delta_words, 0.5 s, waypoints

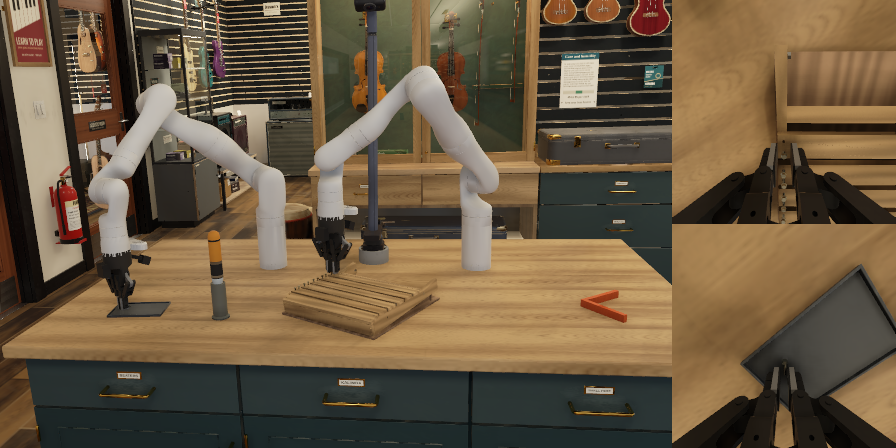R -616 604 1637, 0 100 0, 74 0 -67, 8. L -31 547 1714, -1 100 1, 79 1 -62, 14. Camera 633, -1 24 97, 100 4 0

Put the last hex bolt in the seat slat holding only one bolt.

R up 1 close 8 L left 8 up 37 near 5 cw 4 tipleft 2
